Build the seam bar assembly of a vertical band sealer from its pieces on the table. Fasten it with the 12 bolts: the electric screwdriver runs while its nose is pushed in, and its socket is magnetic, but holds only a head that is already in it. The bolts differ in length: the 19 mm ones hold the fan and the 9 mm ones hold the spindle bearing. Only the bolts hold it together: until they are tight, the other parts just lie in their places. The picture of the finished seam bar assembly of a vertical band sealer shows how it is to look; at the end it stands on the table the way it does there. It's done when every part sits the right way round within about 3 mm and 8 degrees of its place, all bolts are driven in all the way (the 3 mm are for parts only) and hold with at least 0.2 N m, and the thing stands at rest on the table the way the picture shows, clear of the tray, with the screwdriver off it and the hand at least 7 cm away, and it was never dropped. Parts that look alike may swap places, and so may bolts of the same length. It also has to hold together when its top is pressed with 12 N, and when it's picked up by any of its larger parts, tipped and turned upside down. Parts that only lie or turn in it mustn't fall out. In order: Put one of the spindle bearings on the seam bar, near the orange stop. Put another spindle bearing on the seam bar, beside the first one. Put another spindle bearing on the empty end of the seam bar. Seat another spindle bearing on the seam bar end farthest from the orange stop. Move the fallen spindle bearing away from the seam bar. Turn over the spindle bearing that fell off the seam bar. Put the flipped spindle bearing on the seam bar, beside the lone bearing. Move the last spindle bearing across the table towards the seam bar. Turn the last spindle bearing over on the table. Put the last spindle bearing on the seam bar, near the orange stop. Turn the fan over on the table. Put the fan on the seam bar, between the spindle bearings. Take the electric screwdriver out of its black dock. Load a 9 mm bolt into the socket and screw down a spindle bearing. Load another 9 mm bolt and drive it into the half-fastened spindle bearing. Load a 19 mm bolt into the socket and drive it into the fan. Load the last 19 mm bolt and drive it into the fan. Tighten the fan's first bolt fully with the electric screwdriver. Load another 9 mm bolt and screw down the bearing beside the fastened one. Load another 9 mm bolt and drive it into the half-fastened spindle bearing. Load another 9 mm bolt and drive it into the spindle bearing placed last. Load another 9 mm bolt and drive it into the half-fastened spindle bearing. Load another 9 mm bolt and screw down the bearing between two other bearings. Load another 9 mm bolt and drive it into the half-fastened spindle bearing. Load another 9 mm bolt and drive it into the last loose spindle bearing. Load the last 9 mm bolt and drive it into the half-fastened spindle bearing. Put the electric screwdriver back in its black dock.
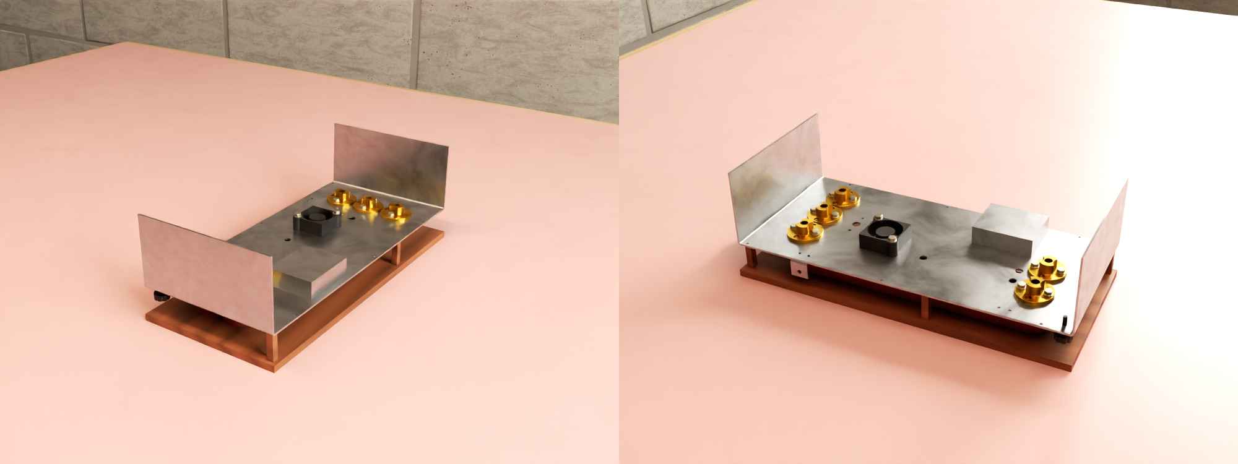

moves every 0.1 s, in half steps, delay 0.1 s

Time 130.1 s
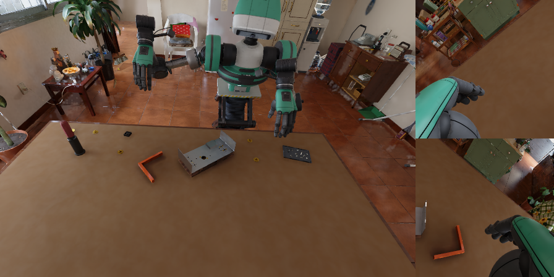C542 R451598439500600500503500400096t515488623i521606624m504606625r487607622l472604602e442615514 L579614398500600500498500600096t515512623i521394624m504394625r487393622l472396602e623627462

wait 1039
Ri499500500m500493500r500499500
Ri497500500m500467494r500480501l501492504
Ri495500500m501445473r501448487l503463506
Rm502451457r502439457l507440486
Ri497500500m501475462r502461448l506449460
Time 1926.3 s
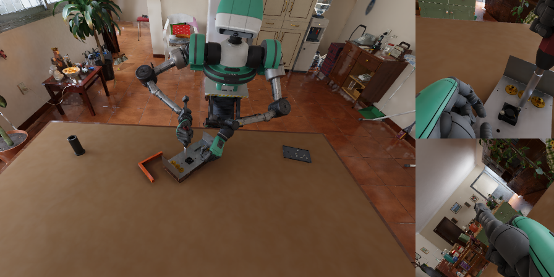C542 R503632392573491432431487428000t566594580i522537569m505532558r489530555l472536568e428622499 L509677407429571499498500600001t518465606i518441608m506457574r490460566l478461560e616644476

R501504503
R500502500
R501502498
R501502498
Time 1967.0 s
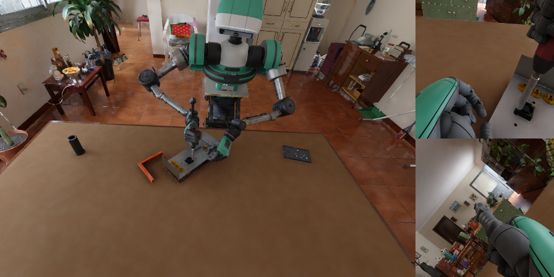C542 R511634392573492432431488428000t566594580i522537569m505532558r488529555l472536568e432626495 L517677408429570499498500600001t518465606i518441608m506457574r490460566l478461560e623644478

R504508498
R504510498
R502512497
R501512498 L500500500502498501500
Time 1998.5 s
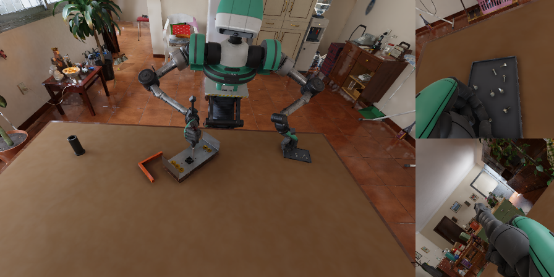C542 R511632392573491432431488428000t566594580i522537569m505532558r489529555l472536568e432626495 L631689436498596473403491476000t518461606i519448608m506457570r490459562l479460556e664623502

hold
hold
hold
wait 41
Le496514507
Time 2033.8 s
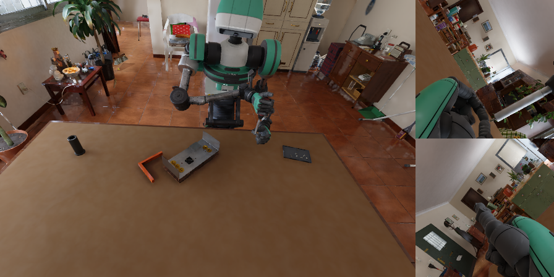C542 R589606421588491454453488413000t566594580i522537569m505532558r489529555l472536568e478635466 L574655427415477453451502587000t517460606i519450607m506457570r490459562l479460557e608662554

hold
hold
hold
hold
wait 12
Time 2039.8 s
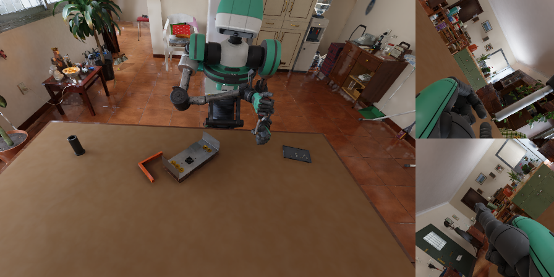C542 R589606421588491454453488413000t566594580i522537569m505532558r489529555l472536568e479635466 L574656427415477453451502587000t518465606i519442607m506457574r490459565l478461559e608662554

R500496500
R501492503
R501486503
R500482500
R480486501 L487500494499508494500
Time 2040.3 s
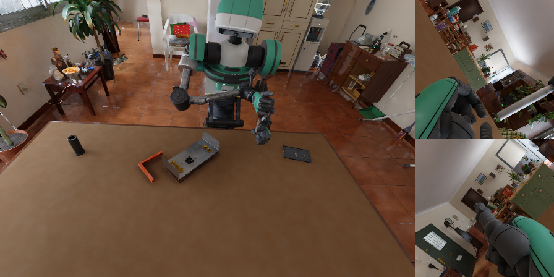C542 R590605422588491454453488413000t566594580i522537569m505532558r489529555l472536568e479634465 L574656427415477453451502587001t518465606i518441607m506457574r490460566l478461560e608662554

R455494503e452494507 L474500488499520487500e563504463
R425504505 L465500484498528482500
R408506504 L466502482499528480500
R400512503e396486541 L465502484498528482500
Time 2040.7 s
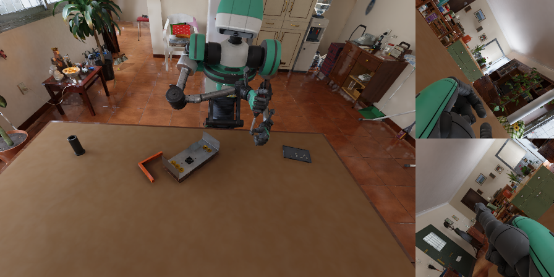C542 R582604422588492454453488413000t566594580i522537569m505532558r489529555l472536568e471633467 L570656425409483463461506592001t518465606i518441607m506457574r490460566l478461560e618663548

R400518503 L464502486498528482500
R400526503499500502500 L466500487497530479500
R401528504e401474569 L467502485497530479500e565480423
R403532505 L468502483499528480500
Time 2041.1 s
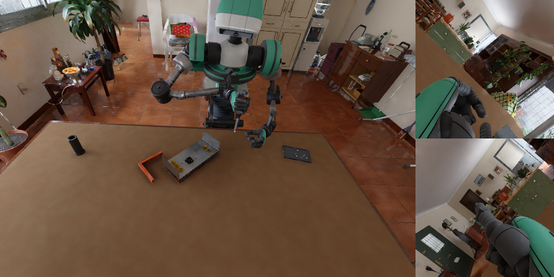C542 R561608422588492454453488413000t566594580i522537569m505532558r489529555l472536568e450631477 L562657423402495482481511598001t518465606i518441607m506457574r490460566l478461560e630661535

R406536505498500499500 L466504482499528480500
R410546505 L463504483499528480500
R414554503e441462571 L464504486499528480500
R428556503 L464504486498528482500
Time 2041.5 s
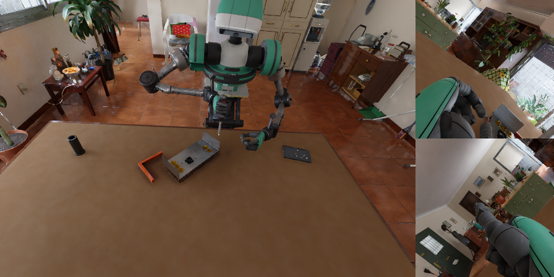C542 R542615423588491453453487413000t566594580i522537569m505532558r489529555l472536568e433625492 L555658420400508502503513599001t518465606i518441607m506457574r490460566l478461560e639657520

R445552504 L465506484496530481500
R467544502 L463508483497530479500
R484540502 L463510483497528479500
R497532501 L462510485499528480500
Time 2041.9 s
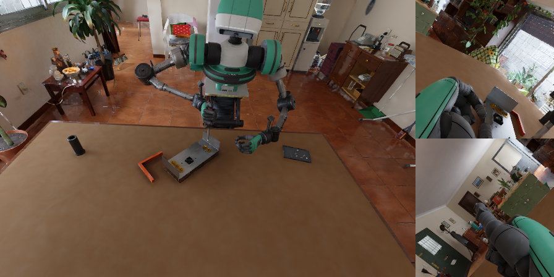C542 R530626424588491454453488413000t566594580i522537569m505532558r489529555l472536568e427620502 L548660418405522522525513596001t518465606i518441607m506457574r490460566l478461560e639654505

R502528501 L462512485499528480500
R504518501 L463512483499528480500
R502512501 L464514486498528482500
R502506501 L462512485496528481500
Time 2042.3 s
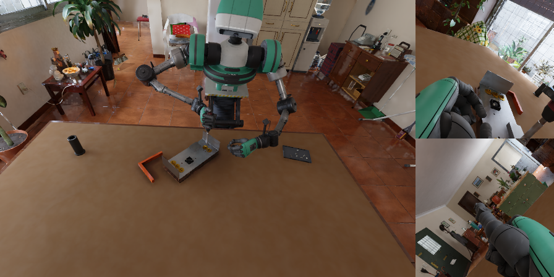C542 R530632424588491453453488413000t566594580i522537569m505532558r489529555l472536568e427622502 L541663415415534540545509589001t518465606i518441607m506457574r490460566l478461560e633650491

R499504502 L461512486496528481500
R500502500 L461510486496528481500
R500502500 L463512487499528480500
R500502500 L473506490498520484500
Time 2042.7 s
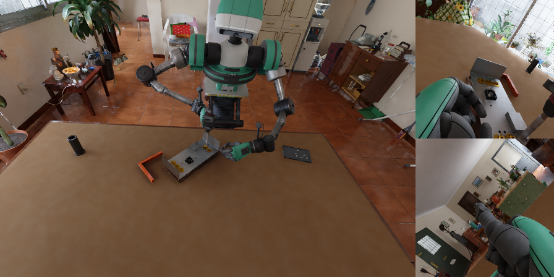C542 R530633424588491453453487413000t566594580i522537569m505532558r489529555l472536568e428623502 L534666413427543553561505579001t518465606i518441607m506457574r490460566l478461560e623645479

hold
hold
hold
hold
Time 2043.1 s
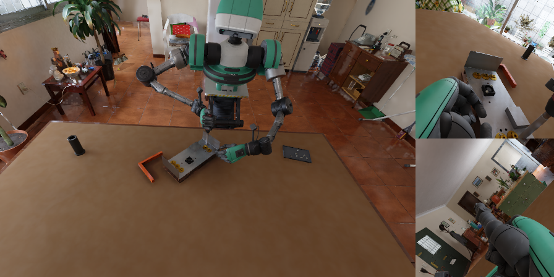C542 R530634424588491453453488413000t566594580i522537569m505532558r489529555l472536568e428623502 L531667411438550560570500572001t518465606i518441607m506457574r490460566l478461560e618641473

L500500500
hold
hold
hold
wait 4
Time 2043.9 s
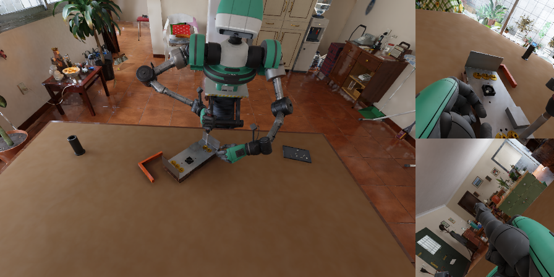C542 R530633424588491453453488413000t566594580i522537569m505532558r489529555l472536568e428623502 L531668411437550560569500572001t518465606i518441607m506457574r490460566l478461560e618641473

hold
hold
hold
hold
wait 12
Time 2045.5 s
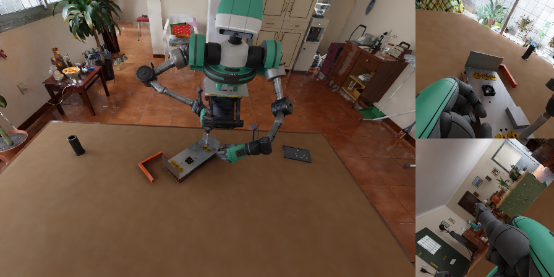C542 R530633424588491453453488413000t566594580i522537569m505532558r489529555l472536568e428623502 L531668411437550560569500572001t518465606i518441607m506457574r490460566l478461560e618641473

hold
hold
hold
hold
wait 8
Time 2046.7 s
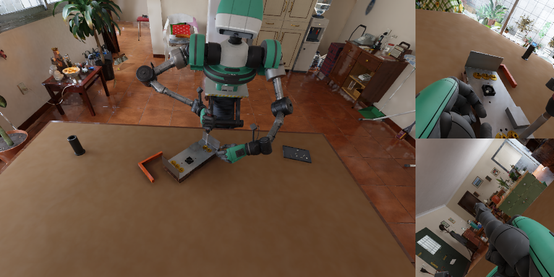C542 R530633424588491453453488413000t566594580i522537569m505532558r489529555l472536568e428623502 L531668411437550560569500572001t518465606i518441607m506457574r490460566l478461560e618641473

hold
hold
hold
hold
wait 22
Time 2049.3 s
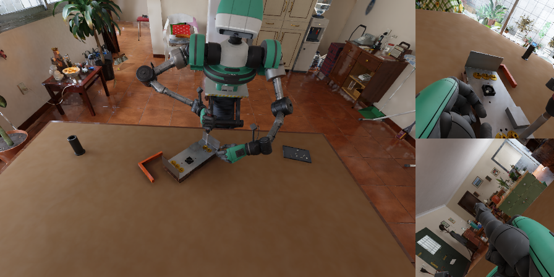C542 R530633424588491453453488413000t566594580i522537569m505532558r489529555l472536568e428623502 L531668411437550560569500572001t518465606i518441607m506457574r490460566l478461560e618641473

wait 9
R500500500
R500504500
R500506500
R500506500
R502504501
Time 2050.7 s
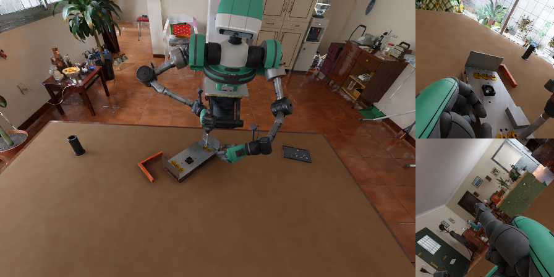C542 R530634423588491453453488413000t566594580i522537569m505532558r489529555l472536568e428624502 L531668411437550560569500572001t518465606i518441607m506457574r490460566l478461560e618641473

hold
R501502503
R499502502
R500504500
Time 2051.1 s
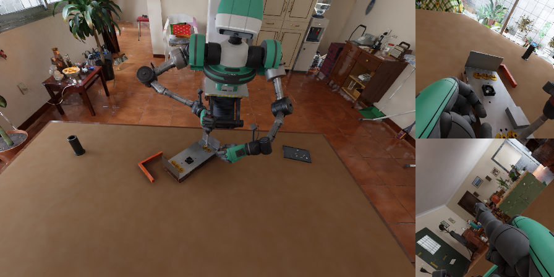C542 R530635424588491453453487413000t566594580i522537569m505532558r489529555l472536568e428624502 L531668411437550560569500572001t518465606i518441607m506457574r490460566l478461560e618641473

R500504500
hold
hold
R500502500
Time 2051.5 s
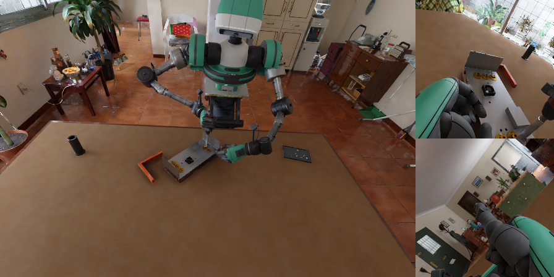C542 R530636424588491453453487413000t566594580i522537569m505532558r489529555l472536568e428624502 L531667411437550560569500572001t518465606i518441607m506457574r490460566l478461560e618641473

hold
R500502500
hold
hold
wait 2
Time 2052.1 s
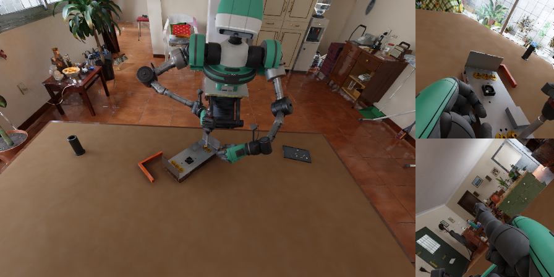C542 R531636424588491453453487413000t566594580i522537569m505532558r489529555l472536568e428624502 L531667411437550560569500572001t518465606i518441607m506457574r490460566l478461560e618641473

hold
hold
hold
hold
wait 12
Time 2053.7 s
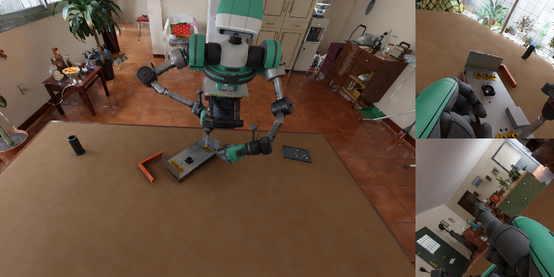C542 R531636424588491453453487413000t566594580i522537569m505532558r489529555l472536568e428624502 L531667411437550560569500572001t518465606i518441607m506457574r490460566l478461560e618641473

hold
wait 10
R499500502
R497498501
R496498502
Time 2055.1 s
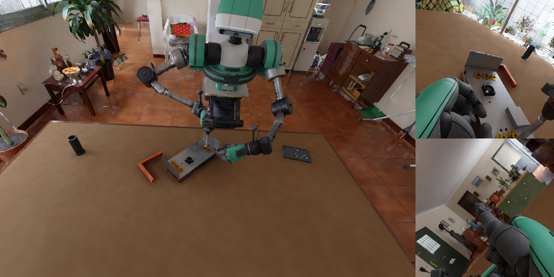C542 R531636424588491453453487413000t566594580i522537569m505532558r489529555l472536568e428624502 L531667411437550560569500572001t518465606i518441607m506457574r490460566l478461560e618641473

R496496502
hold
R500498500
R501500498
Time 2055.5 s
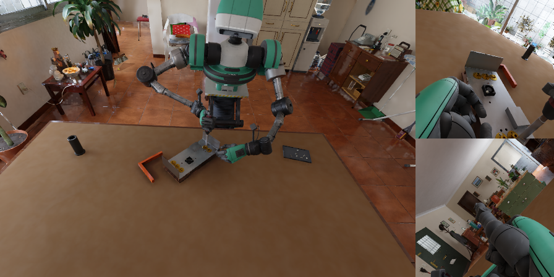C542 R530636424588491453453488413000t566594580i522537569m505532558r489529555l472536568e428624502 L531667411437550560569500572001t518465606i518441607m506457574r490460566l478461560e618641473

hold
R501500498
hold
hold
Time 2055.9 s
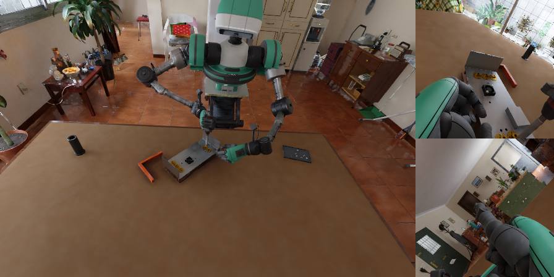C542 R530636423588491453453488413000t566594580i522537569m505532558r489529555l472536568e428624502 L531667411437550560569500572001t518465606i518441607m506457574r490460566l478461560e618641473

hold
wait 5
R501500503
R501502503
R503506502
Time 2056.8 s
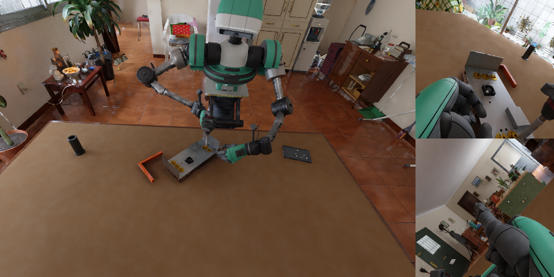C542 R530636424588491453453488413000t566594580i522537569m505532558r489529555l472536568e428624502 L531668411437550560569500572001t518465606i518441607m506457574r490460566l478461560e618641473

R506508499
R506510499
R503510499
R503512499500500500500
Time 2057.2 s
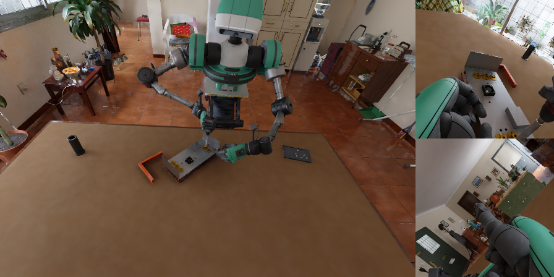C542 R531637423588491453453487413000t566594580i522537569m505532558r489529555l472536568e429625502 L531667411437550560569500572001t518465606i518441607m506457574r490460566l478461560e618641473

R501512498
R501512498
hold
hold
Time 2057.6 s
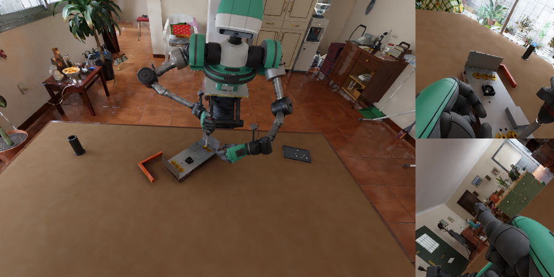C542 R531638423588493453453487413000t566594580i522537569m505532558r489529555l473536568e429625502 L531667412437550560569500572001t518465606i518441607m506457574r490460566l478461560e618641473

hold
R498508499
hold
R498508499
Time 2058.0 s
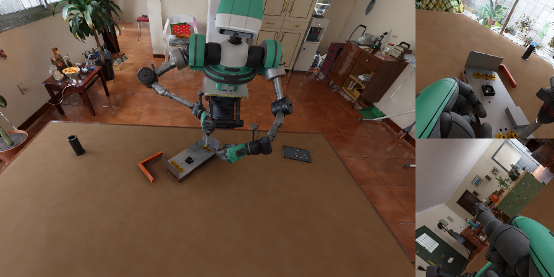C542 R531638423588493453453487413000t566594580i522537569m505532558r489529555l473536568e429625501 L531667412437550560569500572001t518465606i518441607m506457574r490460566l478461560e618641473

hold
hold
R498508499
hold
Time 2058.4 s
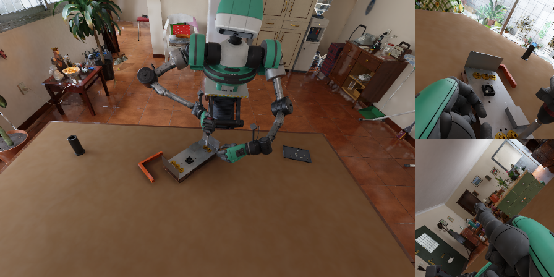C542 R531638423588493453453487413000t566594580i522537569m505532558r489529555l473536568e429626502 L531667412437550560569500572001t518465606i518441607m506457574r490460566l478461560e618641473

hold
hold
hold
R500508500
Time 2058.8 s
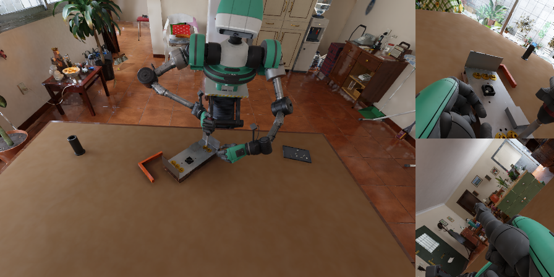C542 R531639423588493453453487413000t566594580i522537569m505532558r489529555l473536568e429626502 L531667412437550560569500572001t518465606i518441607m506457574r490460566l478461560e618641473

hold
hold
hold
hold
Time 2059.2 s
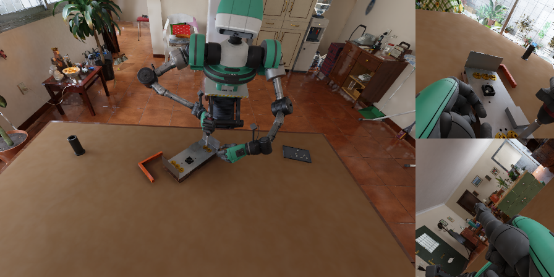C542 R531639423588493453453487413000t566594580i522537569m505532558r489529555l473536568e429626502 L531667411437550560569500572001t518465606i518441607m506457574r490460566l478461560e618641473

hold
R500508500
hold
hold
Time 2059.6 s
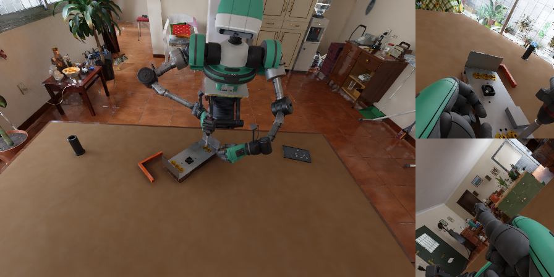C542 R531639423588493453453487413000t566594580i522537569m505532558r489529555l473536568e429626502 L531667411437550560569500572001t518465606i518441607m506457574r490460566l478461560e618641473

R498508499
hold
hold
R500508500
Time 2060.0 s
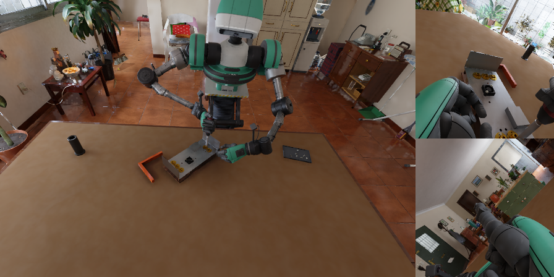C542 R531639423588493453453487413000t566594580i522537569m505532558r489529555l473536568e429626502 L531667411437550560569500572001t518465606i518441607m506457574r490460566l478461560e618641473

hold
hold
R498508499
hold
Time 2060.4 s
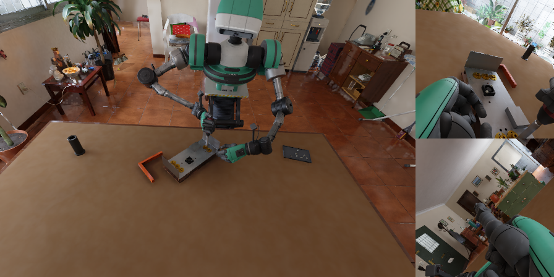C542 R531639423588493453453487413000t566594580i522537569m505532558r489529555l473536568e429626502 L531667411437550560569500572001t518465606i518441607m506457574r490460566l478461560e618641473

hold
hold
R500508500
hold
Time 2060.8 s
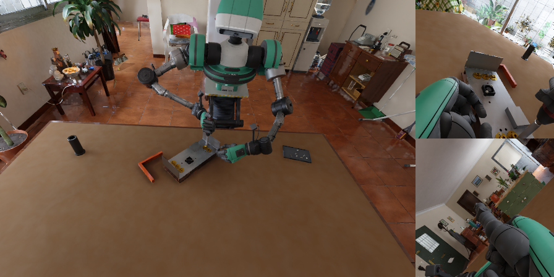C542 R531639423588493454453487413000t566594580i522536569m505532558r489529554l473536568e429626502 L531667411437550560569500572001t518465606i518441607m506457574r490460566l478461560e618641473

Rr500502497l500501497
Ri500501496
hold
hold
